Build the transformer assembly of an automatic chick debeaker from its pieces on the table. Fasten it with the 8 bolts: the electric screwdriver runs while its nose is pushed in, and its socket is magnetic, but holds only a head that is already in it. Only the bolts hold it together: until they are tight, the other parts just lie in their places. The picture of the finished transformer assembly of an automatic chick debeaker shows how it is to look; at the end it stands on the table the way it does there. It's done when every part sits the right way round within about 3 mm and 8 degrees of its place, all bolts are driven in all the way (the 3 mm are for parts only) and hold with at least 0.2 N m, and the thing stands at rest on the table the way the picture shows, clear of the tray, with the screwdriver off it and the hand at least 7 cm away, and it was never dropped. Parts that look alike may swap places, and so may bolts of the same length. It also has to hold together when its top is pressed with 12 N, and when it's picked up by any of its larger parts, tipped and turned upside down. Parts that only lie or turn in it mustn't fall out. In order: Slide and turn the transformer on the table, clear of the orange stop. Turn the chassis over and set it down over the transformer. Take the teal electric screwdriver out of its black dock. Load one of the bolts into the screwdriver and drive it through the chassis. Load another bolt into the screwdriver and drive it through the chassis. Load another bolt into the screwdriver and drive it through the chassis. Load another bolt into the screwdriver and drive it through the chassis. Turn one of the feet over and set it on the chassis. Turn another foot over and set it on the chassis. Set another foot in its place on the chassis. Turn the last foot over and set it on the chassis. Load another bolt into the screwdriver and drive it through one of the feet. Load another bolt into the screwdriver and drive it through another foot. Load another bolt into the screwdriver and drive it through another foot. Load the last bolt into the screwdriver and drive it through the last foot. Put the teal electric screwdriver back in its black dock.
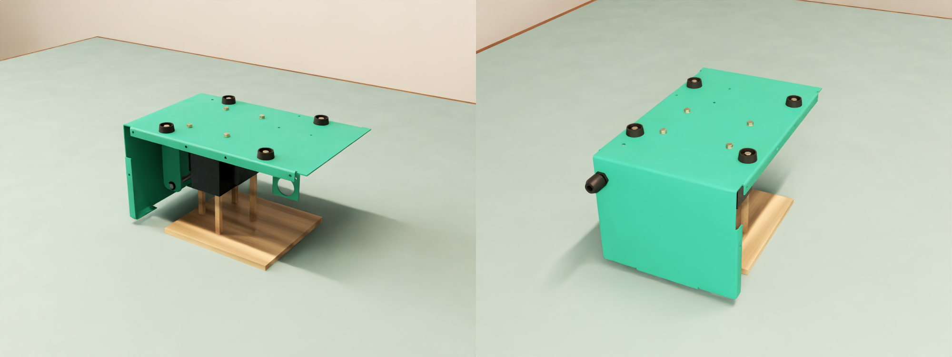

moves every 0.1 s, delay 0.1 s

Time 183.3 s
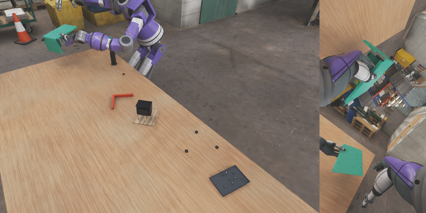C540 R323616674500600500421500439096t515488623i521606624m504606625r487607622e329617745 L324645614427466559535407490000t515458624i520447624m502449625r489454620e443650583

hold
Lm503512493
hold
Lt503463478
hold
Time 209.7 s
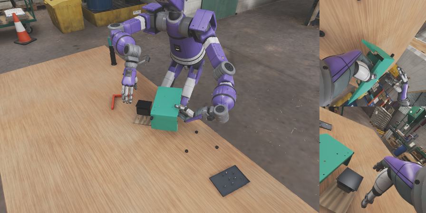C540 R463668469501600500480500402096t515488623i521606624m504606625r487607622e434621561 L520675450419465547539408499000t515458624i520446625m505448626r489455620e588653499

hold
Lm499510495
Lm501512493
hold
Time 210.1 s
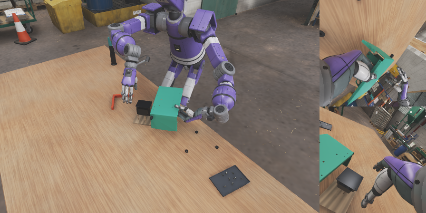C540 R463668469501600500480500402096t515488623i521606624m504606625r487607622e434621561 L520675450419465547539408499000t515458624i520446625m504449625r489455620e588653499

hold
Lm501511494
Lr500503498
hold
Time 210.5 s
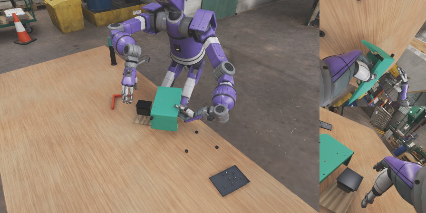C540 R463668469501600500480500402096t515488623i521606624m504606625r487607622e434621561 L520675450419465547539408499000t515458624i520446625m505448626r489455620e588653499

Lm499510495
hold
Lt501464479r501502499
Lm500511494r501502499
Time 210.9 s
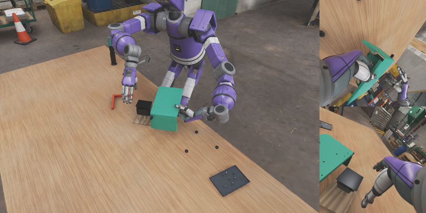C540 R463668469501600500480500402096t515488623i521606624m504606625r487607622e434621561 L520675450419465547539408499000t515458624i520446625m505448626r488455620e588653499

hold
hold
hold
hold
hold
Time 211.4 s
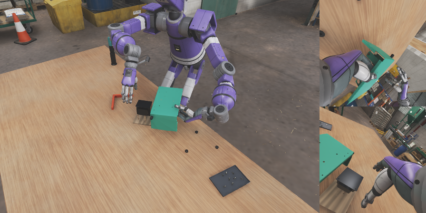C540 R463668469501600500480500402096t515488623i521606624m504606625r487607622e434621561 L520675450419465547539408499000t515458624i520446625m504448625r488455620e588653499

hold
hold
hold
hold
hold
hold
hold
hold
hold
hold
hold
hold
hold
hold
hold
hold
hold
hold
Lt501464480
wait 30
Lm501511495
hold
Lm500510495
Lm499510495
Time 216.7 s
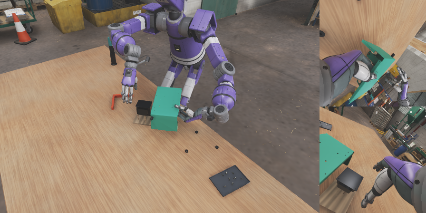C540 R463668469501600500480500402096t515488623i521606624m504606625r487607622e434621561 L520675450419465547539408499000t516458624i520446625m506448626r488454620e588653499

Lr500503498
Lm500511495
Lr500502499
Lm501511494r500501499
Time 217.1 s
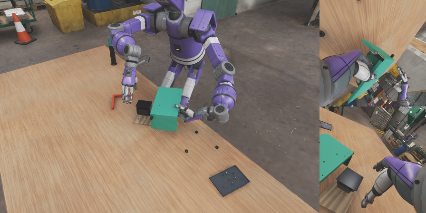C540 R463668469501600500480500402096t515488623i521606624m504606625r487607622e434621561 L520675450419465547539408499000t515458624i520446625m504448626r488455620e588653499

Lm502511494
hold
Lm500510495
Lm499510495
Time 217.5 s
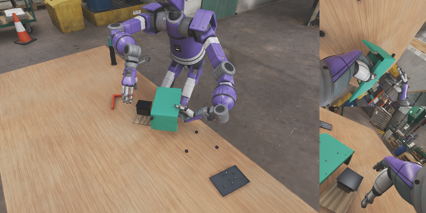C540 R463668469501600500480500402096t515488623i521606624m504606625r487607622e434621561 L520675450419465547539408499000t516458624i521447625m506448626r487454620e588653499

Lt501465480
hold
Lm500511494r501501500
hold
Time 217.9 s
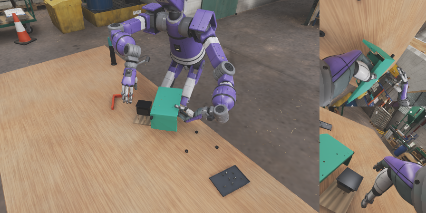C540 R463668469501600500480500402096t515488623i521606624m504606625r487607622e434621561 L520675450419465547539408499000t515458624i520446625m505448626r487454620e588653499

hold
Lr500502499
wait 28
L492500501499500502500
L483503501498501503500
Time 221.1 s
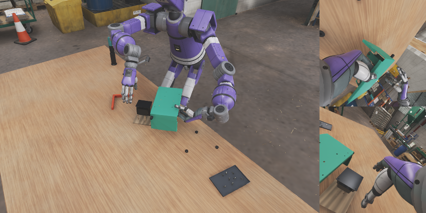C540 R463668469501600500480500402096t515488623i521606624m504606625r487607622e434621561 L520675450419465547539408499000t515458624i520446625m505448626r487454620e588653499

L477504502498502503500
L477503502498502503500
L477502502
L478501503499500502500
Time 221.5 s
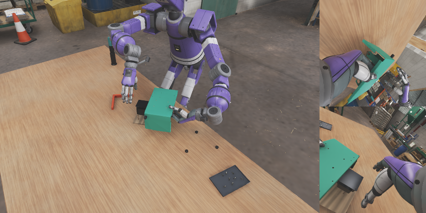C540 R463668469501600500480500402096t515488623i521606624m504606625r487607622e434621561 L511677450421464550542409501000t515458624i520446625m505448626r488455620e581654498

L478501505
L478501506m500512494
L477501507
L477500508
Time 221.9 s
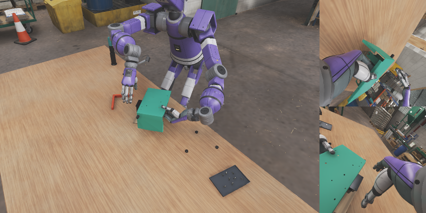C540 R463668469501600500480500402096t515488623i521606624m504606625r487607622e434621561 L503678452421464550543410502000t515458624i520446625m505448626r488455620e577656498

L481500507m502512493r500501500
L485500506
L492500503m503512493
Lm504512493
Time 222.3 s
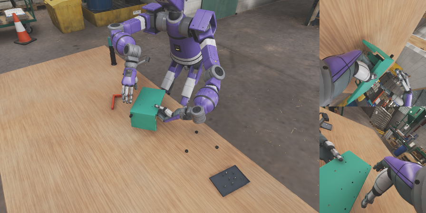C540 R463668469501600500480500402096t515488623i521606624m504606625r487607622e434621561 L493679455421464550542409502000t515458624i520446625m501450625r487455620e574658499

Lr501500500
hold
hold
Lt500465481r500502499
hold
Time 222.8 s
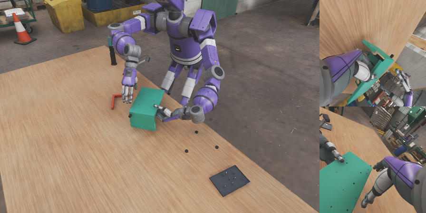C540 R463668469501600500480500402096t515488623i521606624m504606625r487607622e434621561 L493679455421464550542409502000t515458624i520446625m501450625r488455620e574658499

Lt500465480
Lr500501500
Lm504513492
hold
Lr500499500
hold
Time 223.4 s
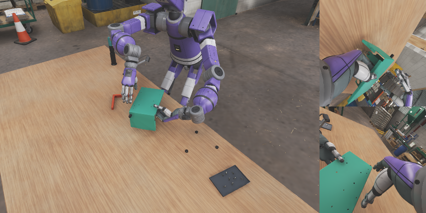C540 R463668469501600500480500402096t515488623i521606624m504606625r487607622e434621561 L493679455421464550542409502000t515458624i520446625m502450625r487455620e574658499

Lt499465480
Lm503513493r501502499
hold
Lm502512493
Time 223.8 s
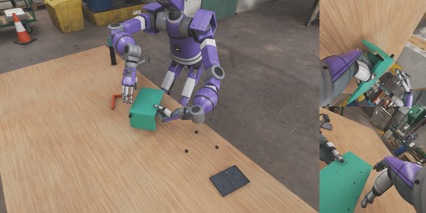C540 R463668469501600500480500402096t515488623i521606624m504606625r487607622e434621561 L493679455421464550542409502000t515458624i520446625m502449625r487454620e574658499

L499498501m500510495
Li498522488m498509495
Lm497508496
Lt500465480m499511494
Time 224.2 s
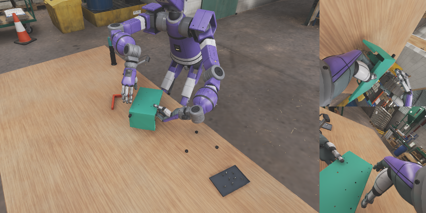C540 R463668469501600500480500402096t515488623i521606624m504606625r487607622e434621561 L493679455421464550542409502000t515458624i521447625m505447626r488454620e574658499

Li497521489m501512494
hold
hold
Li497520490m499510495
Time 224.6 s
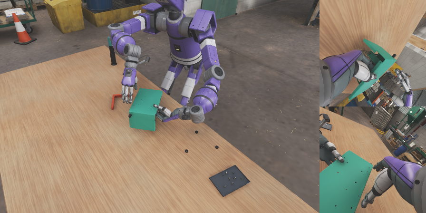C540 R463668469501600500480500402096t515488623i521606624m504606625r487607622e434621561 L493679455421464550542409502000t516458624i523447625m506448626r488453620e574658499

Li497519490m498509495r501504498
Li497520490m498510495
Lt500465481i498523488m500511494
Lt500466481i499524487m501512493
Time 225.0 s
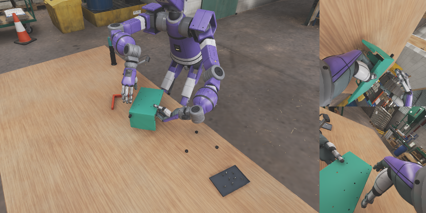C540 R463668469501600500480500402096t515488623i521606624m504606625r487607622e434621561 L493679455421464550542409502000t515457624i520446625m504448626r488455620e574658499

Li498523488m501513493r500502499
Li498522489m500512494
hold
Li498523488m503513492r500502499
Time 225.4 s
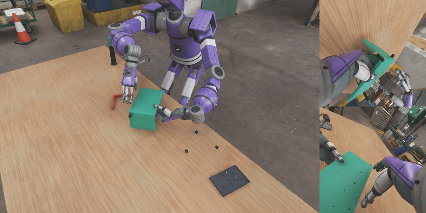C540 R463668469501600500480500402096t515488623i521606624m504606625r487607622e434621561 L493679455421464550542409502000t515458624i521446625m502449625r488454620e574658499

Lm503513493
Lm502512493
hold
Lm503513493r501501500
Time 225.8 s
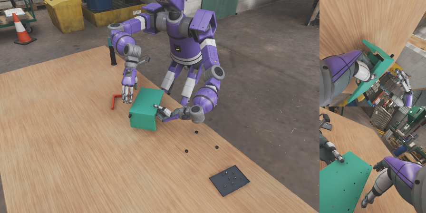C540 R463668469501600500480500402096t515488623i521606624m504606625r487607622e434621561 L493679455421464550542409502000t515458624i521446625m502449625r487455620e574658499

Lm498509496
Li498522489
Lm502513493r500502499
Li498523488m502513493r500503498
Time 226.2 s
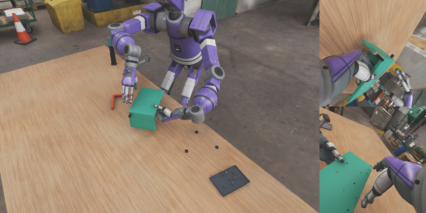C540 R463668469501600500480500402096t515488623i521606624m504606625r487607622e434621561 L493679455421464550542409502000t515458624i521446625m503448626r488454620e574658499

Lm500511494
Li498521489m497508496
Lm498510495r501501499
Lm500511494r501501500
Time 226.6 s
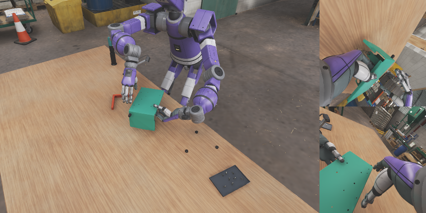C540 R463668469501600500480500402096t515488623i521606624m504606625r487607622e434621561 L493679455421464550542409502000t515458624i521446625m505448626r487455620e574658499

Li498523488m500512494
Lm501512493r500502499
Lr500503498
Li498522489m502513493
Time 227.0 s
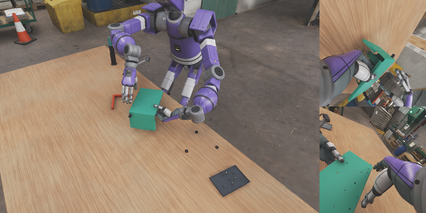C540 R463668469501600500480500402096t515488623i521606624m504606625r487607622e434621561 L493679455421464550542409502000t515458624i521446625m503448626r488454620e574658499

Lm500511494r501502499
hold
Li498522488
Li498523488m502513493
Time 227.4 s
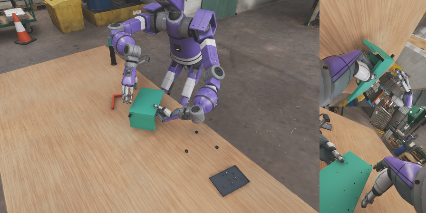C540 R463668469501600500480500402096t515488623i521606624m504606625r487607622e434621561 L493679455421464550542409502000t515458624i521446625m503448625r488454620e574658499

Lm503513493
Li498522489m502513493
Li497521490m499510495
Li497521489
